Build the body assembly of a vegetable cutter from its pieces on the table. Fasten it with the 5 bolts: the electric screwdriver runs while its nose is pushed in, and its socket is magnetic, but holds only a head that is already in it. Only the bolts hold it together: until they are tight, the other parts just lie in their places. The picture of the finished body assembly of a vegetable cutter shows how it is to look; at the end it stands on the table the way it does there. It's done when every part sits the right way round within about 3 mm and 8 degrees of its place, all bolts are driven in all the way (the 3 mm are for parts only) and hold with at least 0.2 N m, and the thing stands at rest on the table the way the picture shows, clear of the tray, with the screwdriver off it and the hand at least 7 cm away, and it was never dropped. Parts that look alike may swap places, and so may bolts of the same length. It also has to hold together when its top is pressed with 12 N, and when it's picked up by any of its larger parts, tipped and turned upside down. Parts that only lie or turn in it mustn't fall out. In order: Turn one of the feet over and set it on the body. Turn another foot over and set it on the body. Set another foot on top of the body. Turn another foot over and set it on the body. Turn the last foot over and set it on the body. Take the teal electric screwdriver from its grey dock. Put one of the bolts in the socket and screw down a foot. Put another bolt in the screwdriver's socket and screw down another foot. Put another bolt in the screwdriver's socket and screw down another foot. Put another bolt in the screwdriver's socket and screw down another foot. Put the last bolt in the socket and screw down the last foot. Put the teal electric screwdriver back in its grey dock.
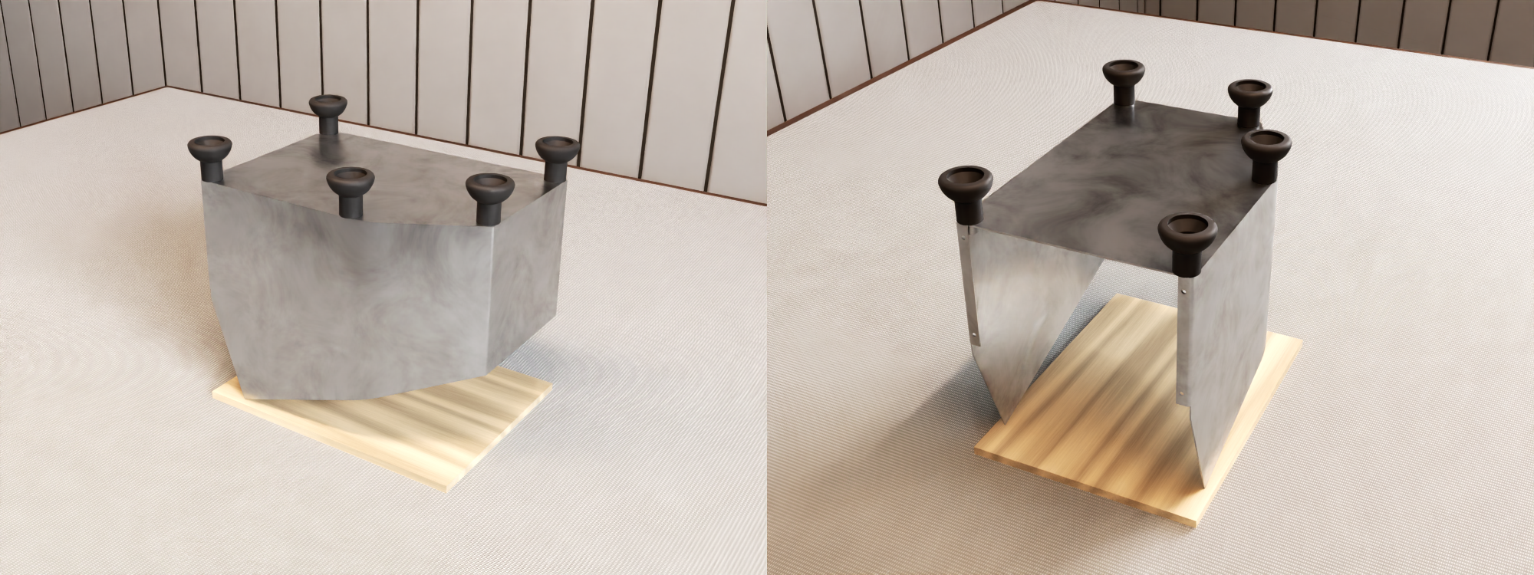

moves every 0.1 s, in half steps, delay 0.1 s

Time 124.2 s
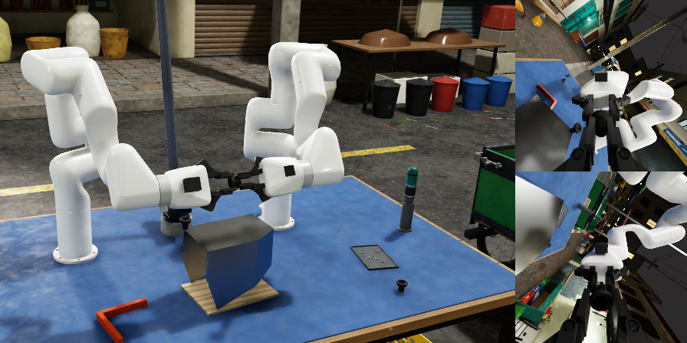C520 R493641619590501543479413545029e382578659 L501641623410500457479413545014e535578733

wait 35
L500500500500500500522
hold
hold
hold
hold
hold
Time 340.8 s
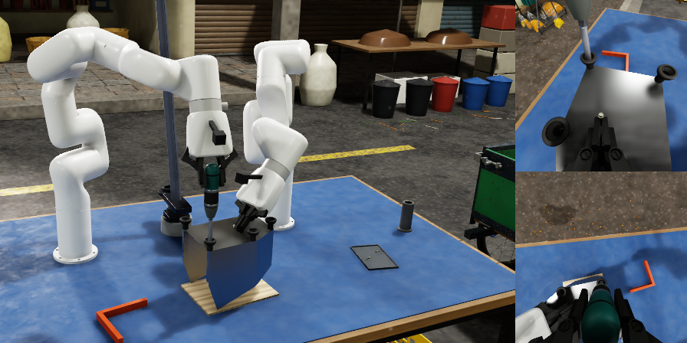C520 R484630593513592464406501466035e382578664 L501670619450570449428500570001e522578740

R498498499
R500494500
R500492500
R500486500
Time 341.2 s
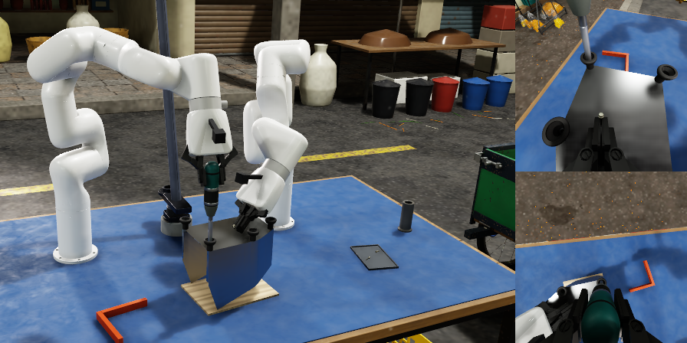C520 R484629593514592464406501467035e381578664 L501670619450570449428500570001e522578740

R500478500
R500458500
R503444503 L500502500
R505432509500496500500 L500492500
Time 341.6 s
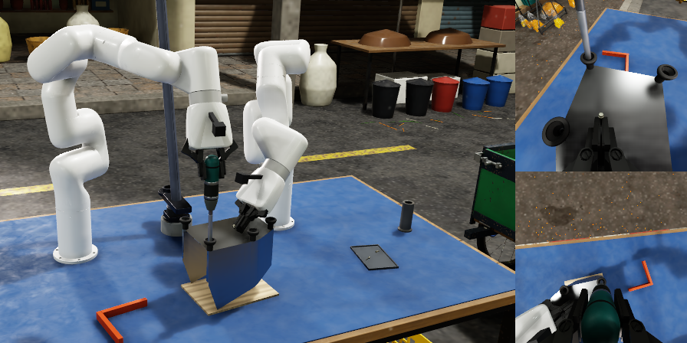C520 R484623593514592464406501467035e382578664 L501670619450570449428500570001e522578740

R514424521500490500500 L502482501499502502500
R528434545500478500500 L506478505497510507500
R542458569500466500500 L510484513496520515500
R547470582500462500500 L512488520492526522500
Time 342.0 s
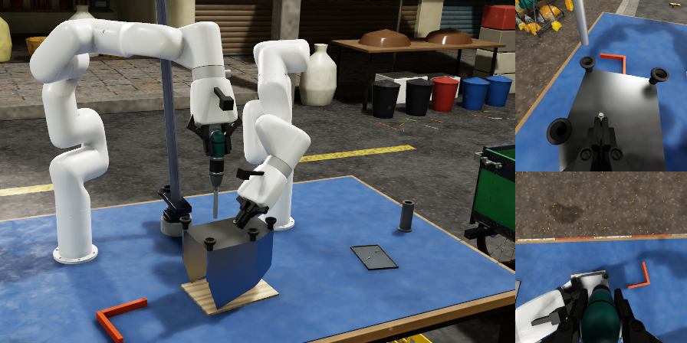C520 R488611599517593466410501456035e383578664 L502667620446568451431499573001e522579741

R544464579498462499500 L514488521491528527500
R544466576500462500500 L512490520490526528500
R545470578500462500500 L512488520489526527500
R544470579501462498500 L512488520486526527500
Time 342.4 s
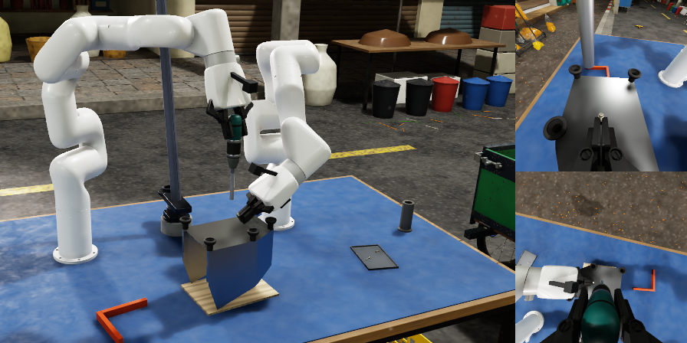C520 R498605615526592472425501434035e384578664 L503665624427554458447494584001e525578739

R541472574501466498500 L515488520485524529500
R532484559500472500500 L515488520483524530500
R523494542500480500500 L516488518483522530500
R512502520 L513488518483520527500
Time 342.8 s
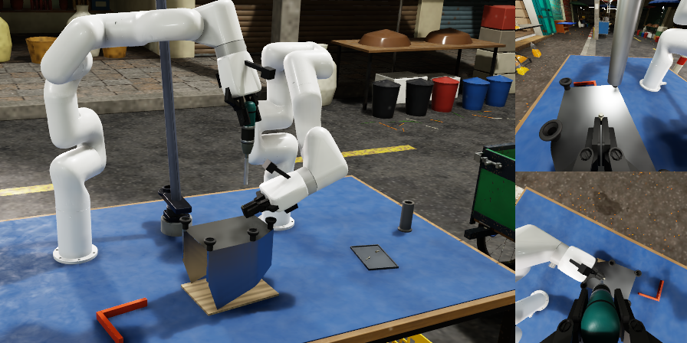C520 R505601629532592478442500419035e387578664 L506662628413535466462495592001e530578732

R505506507 L513488518483516527500
R500508500 L509486515488512521500
R500504497 L507484508492508514500
R500502500 L502482504
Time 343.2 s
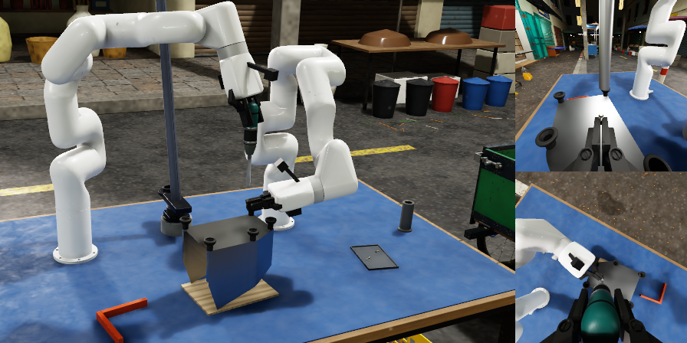C520 R506602631532592479444501417035e387578664 L508659632405517472472499596001e535579723

R500504500 L502486501
L500490500
hold
hold
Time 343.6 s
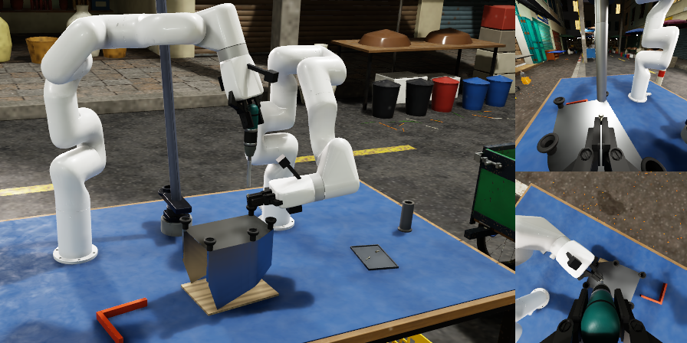C520 R506603631532592479444501417035e387578664 L508657632405515473473500596001e536579723

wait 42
L500496500
L500488500
L500482500
L500480500
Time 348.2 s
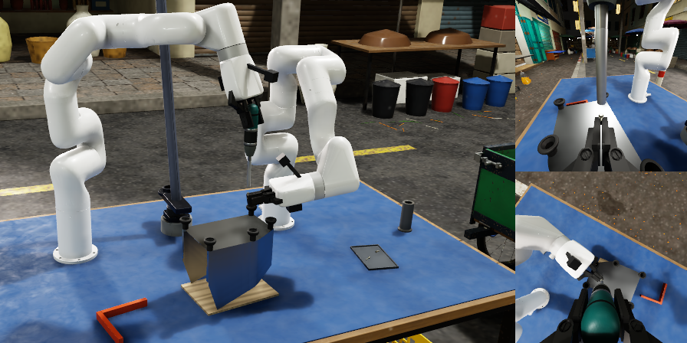C520 R506603631532592479444501417035e387578664 L508655632405515473473500596001e535579725

L500482500
L500486500
L500492500
L500494500
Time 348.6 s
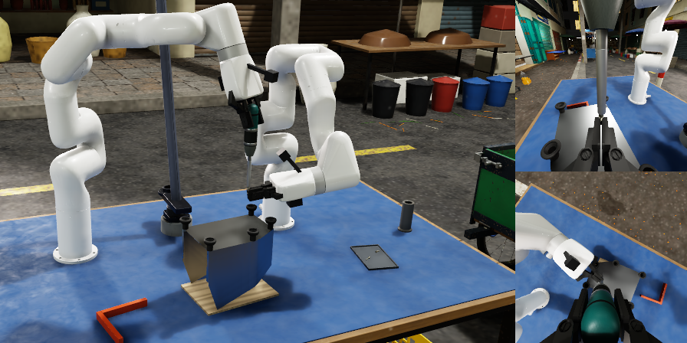C520 R506603631532592479444501417035e387578664 L508652632405515473473500596001e534579726

L500492500
L500494500
R500498500500502500500 L500496500500498500500
R498500499500508500500 L500498500499494502500
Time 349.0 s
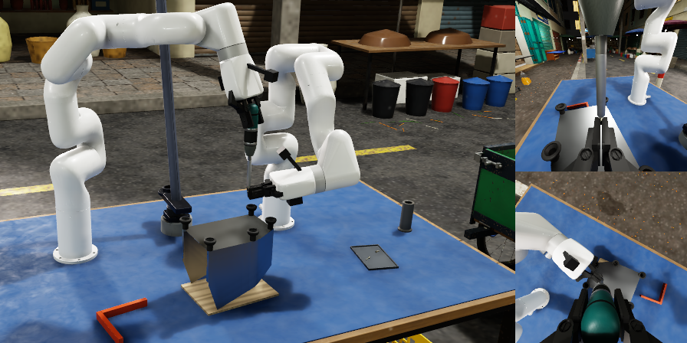C520 R506603631533592479444501417035e386578664 L508651632405516473473500596001e534578727

R498500499500516500500 L499498502499488502500
R498502499500526500500 L499498502500482500500
R500502500500532500500 L499498502500476500500
R500502500499534502500 L499496502500474500500
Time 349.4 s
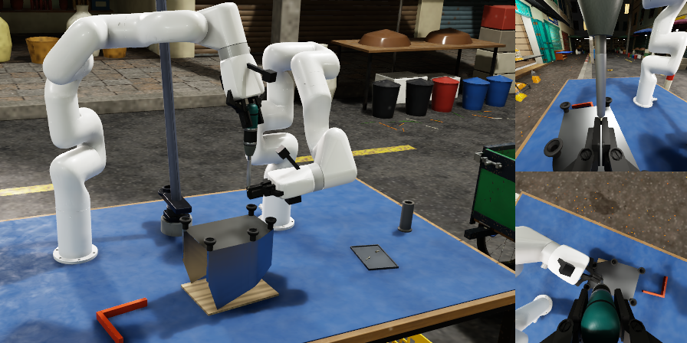C520 R506603630530592475433502426035e387578664 L508651632408515464464500593002e531578731

R499502502499536502500 L497498503500474500500
R498502499500538500500 L500496503500474500500
R498502499498538499500 L500498503499474502500
R500502500497536500500 L500498503499474502500
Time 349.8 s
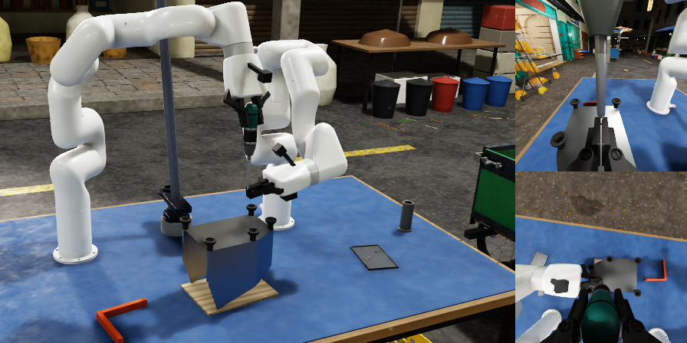C520 R506603630522592469416502446035e391579663 L508651633416516448447500585001e525578742

R499502502497536500500 L499498502499474502500
R498502499500538500500 L500498503500472500500e462518557
R498502499500536500500 L499498504500474500500
R500502500500536500500 L497498503500474500500
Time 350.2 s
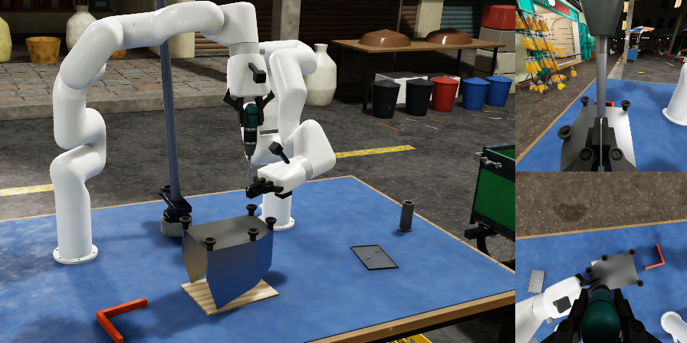C520 R506603630513592464405502469035e397580662 L508651633427515433432500574001e519581753

R499502502499536502500 L499498502499474502500
R500502503499534502500 L497498503499476502500
R499502502498530499500 L499496502498478499500
R500502500500522500500 L499496502498484499500e498518537
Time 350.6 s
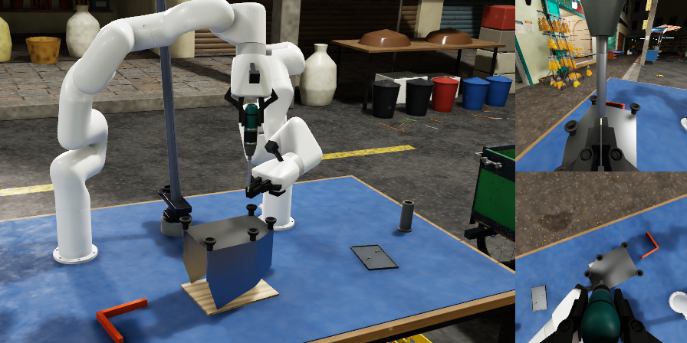C520 R505603630503592462400502497035e405582660 L507651634442515420419500559001e513587767

R500502500500516500500 L500496500500488500500
hold
hold
hold
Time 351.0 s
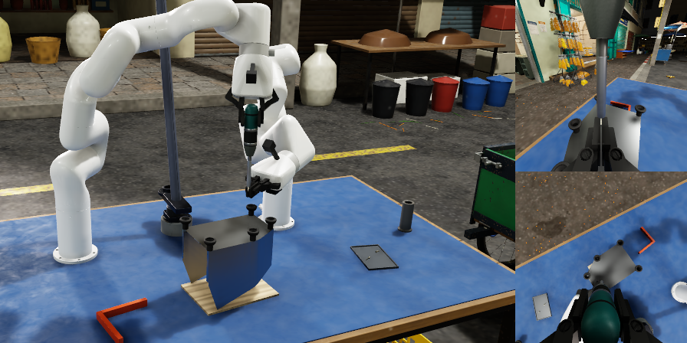C520 R505603630500592462400502504035e408583660 L507651634446516417416500555001e513589770

R500500500500500500500 L500498500497500500500
hold
L500498500499500502500
hold
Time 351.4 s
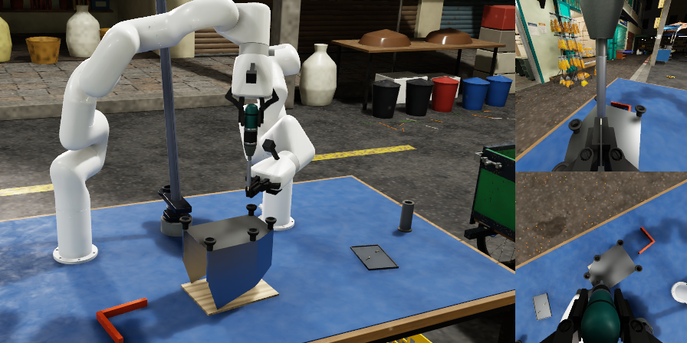C520 R505603630500592462400502504035e408583660 L507651634446515417416500555001e513589770

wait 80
L500500500500500500514
L500500500500500500510
hold
hold
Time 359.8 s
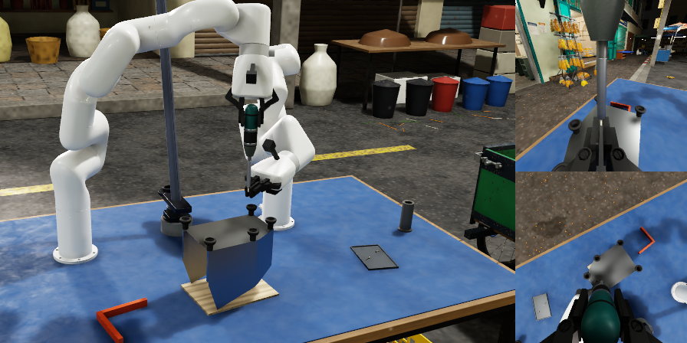C520 R505603630500592462400501504035e408583660 L507651634446515417416500555010e513589770

hold
hold
R500494500 L500500503
R501488498500498500500 L503488505503500503500
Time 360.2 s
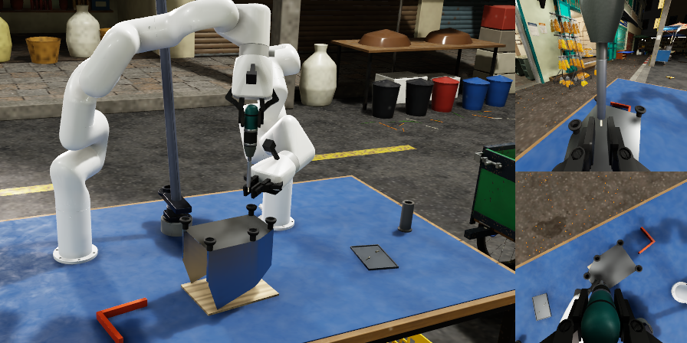C520 R505603630500592462400502504035e408583660 L507651634446515417416500555016e513589770

R502486494500492500500 L510472513509498505500
R504498483500482500500 L521452519520496511500
R505512471500472500500 L532440521529494515500
R507518462500464500500 L547444512536492522500
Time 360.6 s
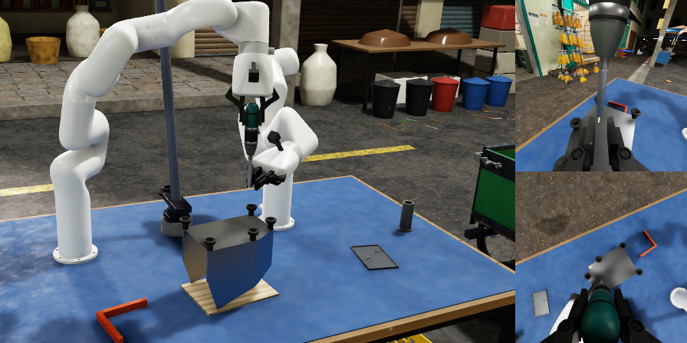C520 R506602628503592462400501495035e407583659 L510644637446520418416490553016e513593777

R509518463500462500500 L556470501541490523500
R510518462498460499500 L561494488542486524500
R510520462501460498500 L559512478542484524500
R509516461501458498500 L564526469542482524500
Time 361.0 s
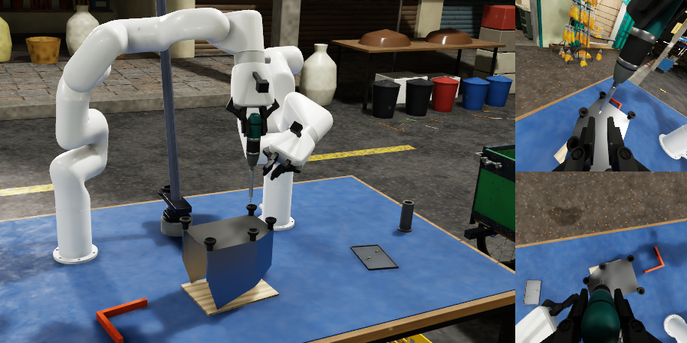C520 R508607620513592463405501468035e400581659 L521639636449534421416463539016e513595779

R507516459500460500500 L565530467540482524500
R510516462498460499500 L564538465539480521500
R510520462500462500500 L564538462539478521500
R505528471500472500500 L563536463538478520500
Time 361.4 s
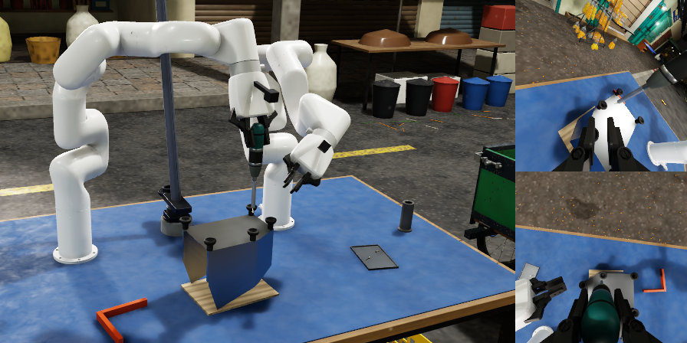C520 R510612611523592470420500440035e396580659 L536646628453549427421439510016e517583760

R504532483501482498500 L566534466538476520500
R501530493501490498500 L565534470539474519500
R497520495 L562538478537472517500
L558538482536472516500
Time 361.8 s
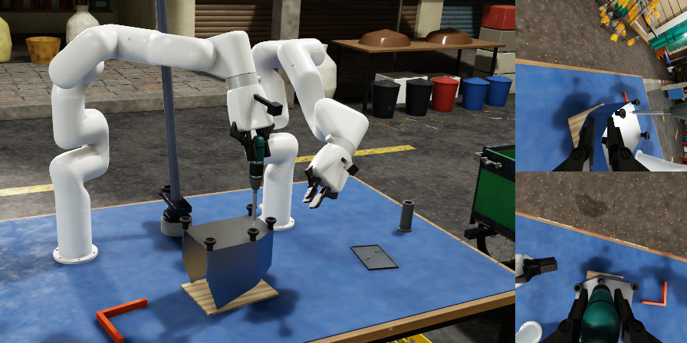C520 R510617608527592472426501433035e395579659 L548653623456561434430431482016e522580748

L555540486536470516500
L555538493537468514500
L553540501536468513500
L552538506534466512500
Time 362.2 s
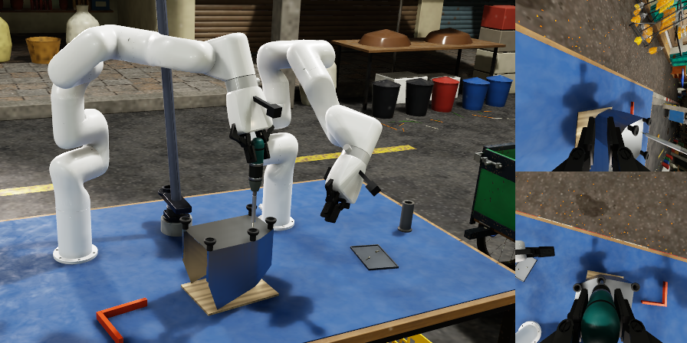C520 R510618609527592472426501433035e394579659 L560661621462572442446432451016e527578738

L550540512534464512500
L546538516532464511500
L547540525534462509500
L542538531532462508500
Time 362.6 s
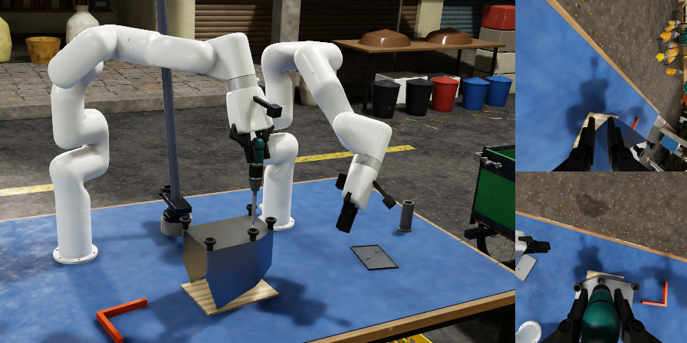C520 R510618609527592472426501433035e394579659 L570669623469582452467443425016e531578732

L540534537531462507500
L537536543529462505500
L535536549529460505500
L533534555529458503500
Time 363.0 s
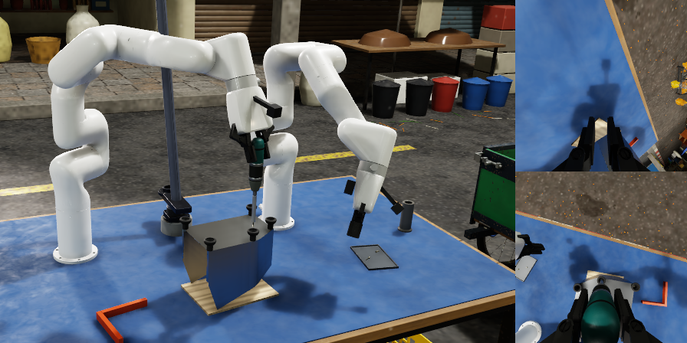C520 R510618609527592472426501433035e394579659 L578677631476590463493460409016e533578729

L531538564529458503500
L532538569527458501500
L531536574526458500500
R500498500 L531536574525456497500
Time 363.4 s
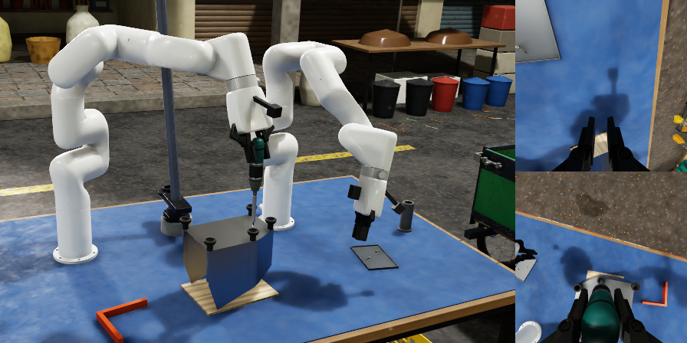C520 R510618609527592472426501433035e394579659 L585684644484595475522479405016e533578730

L528534571524456496500
L528536571525456494500
L527536568523456493500
L529540569522454492500
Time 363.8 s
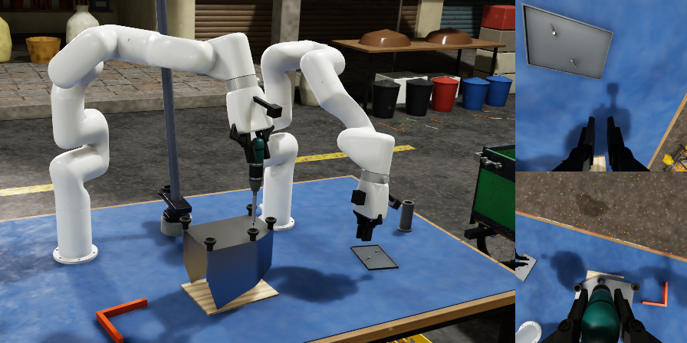C520 R510618608527592472426501433035e394579659 L591691659492599488550493414016e531578732

L527542565519458492500
L524548550515466491500
L516552534511478493500
L508548519505488497500
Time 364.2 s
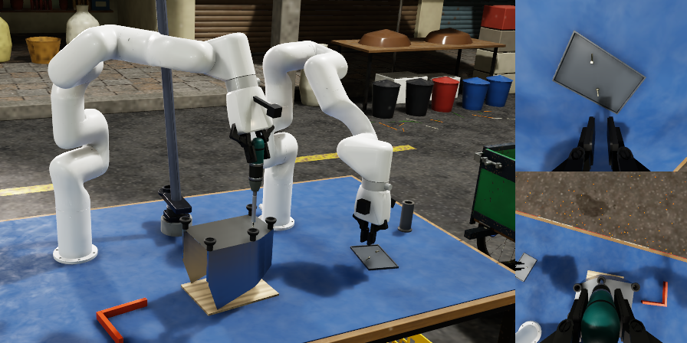C520 R510618608527592472426501433035e394579659 L596702672499600499573500431016e535578729

L502532507
L500516503
L499506502
hold
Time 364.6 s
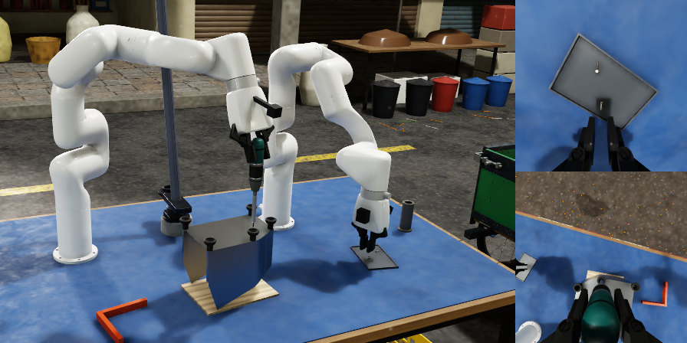C520 R510618609527592472426501433035e394579659 L596707673500600500574500433016e538579727

hold
hold
hold
hold
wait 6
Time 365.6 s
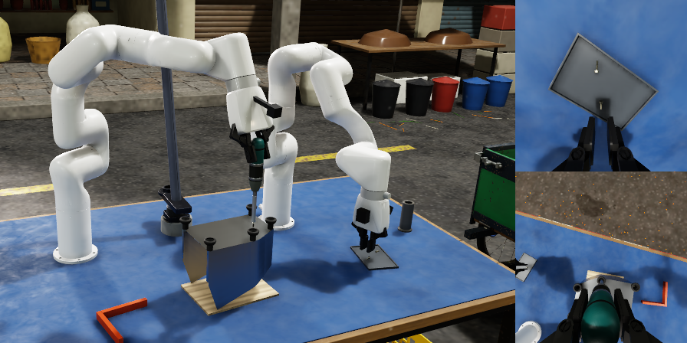C520 R510618609527592472426501433035e394579659 L596706673500600500574500433016e538579728

hold
hold
hold
hold
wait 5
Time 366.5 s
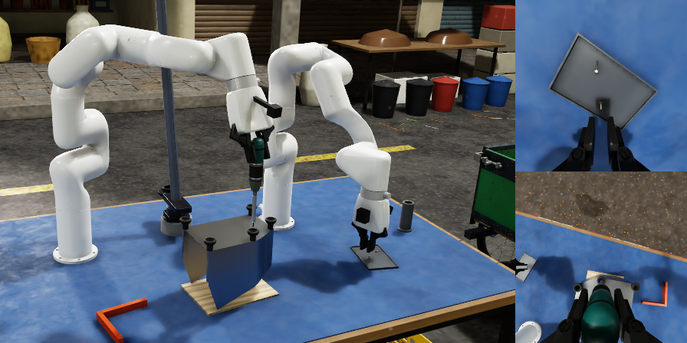C520 R510618609527592472426501433035e394579659 L596706673500600500574500433016e538579727

hold
hold
hold
hold
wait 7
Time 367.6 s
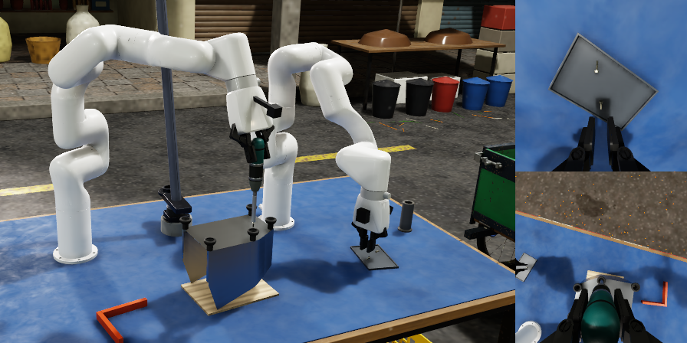C520 R510618609527592472426501433035e394579659 L596706673500600500574500433016e538579727

hold
hold
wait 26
R500502500 L502500501500500500496
R500510500 L508502506
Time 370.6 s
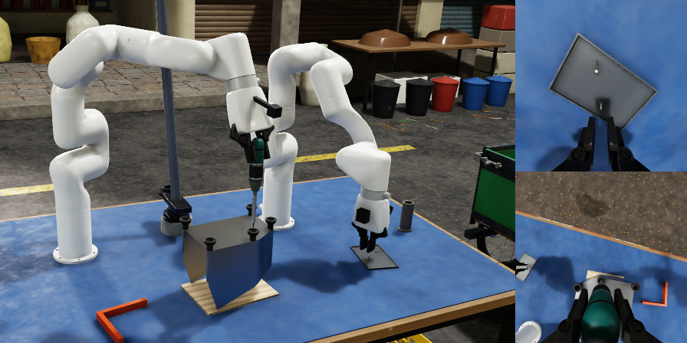C520 R510618608527592472426501433035e394579659 L596706673500600500574500433016e538579728

R500520503 L516506515
R499526502 L525512523500500500507
R499526502 L525520523
R500520500 L516530515
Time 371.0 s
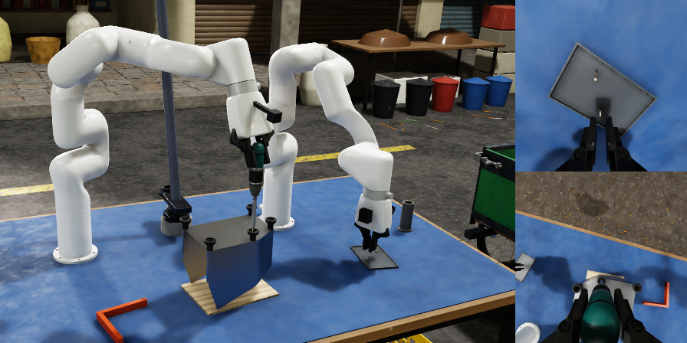C520 R511622609527592472426501433035e394579659 L599707675500600500574500433012e539579727

R501510498 L503534505
R500502500 L499528502
L500518500
L500510500
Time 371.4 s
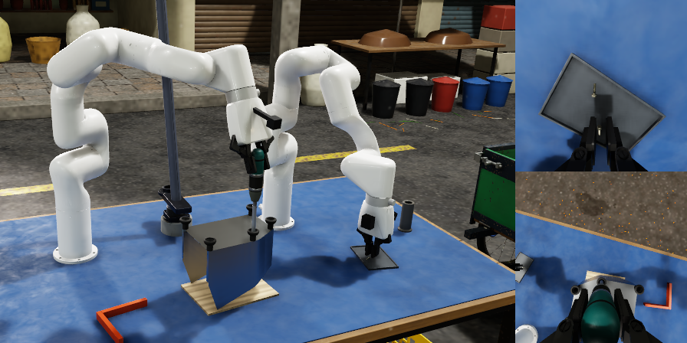C520 R511625609527592472426501433035e393579660 L601714677500600500574500433012e545580724

L500508500
hold
hold
L500500500500500500495
